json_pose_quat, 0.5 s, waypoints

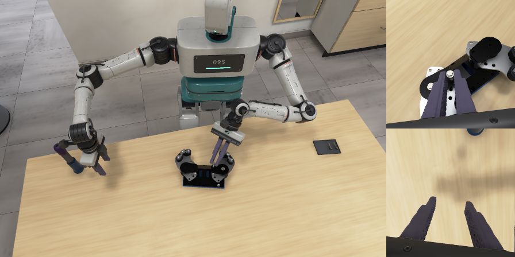R 471 -486 149, 0 0 -100, -99 10 0, 55. L 458 -25 121, 54 -38 -75, -57 -82 0, 13. Base. Camera 926 -127 1114, -54 1 -84, 4 100 -1
{"right": {"position": [0.471, -0.486, 0.149], "rotation": [0.001, -0.670, 0.742, -0.001], "gripper": 0.055}, "left": {"position": [0.458, -0.025, 0.121], "rotation": [0.106, 0.893, -0.280, 0.336], "gripper": 0.013}, "base": [0.000, 0.000, 0.000]}

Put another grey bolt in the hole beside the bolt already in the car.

{"right": {"position": [0.471, -0.487, 0.149], "rotation": [0.001, -0.670, 0.743, -0.001]}, "left": {"position": [0.458, -0.023, 0.119], "rotation": [0.106, 0.894, -0.280, 0.335], "gripper": 0.000}}
